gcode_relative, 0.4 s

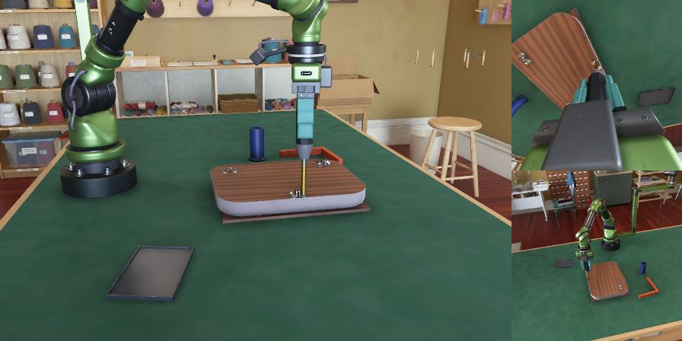R 425 -259 175, 1 0 -100, -25 -97 0, 32. Camera 200 -1078 375, 15 94 -32, 99 -16 -1

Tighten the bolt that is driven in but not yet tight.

G91 G1 X-0.3 Y-0.3 Z-5.0 A0.0 B0.0 C0.0 S1.0
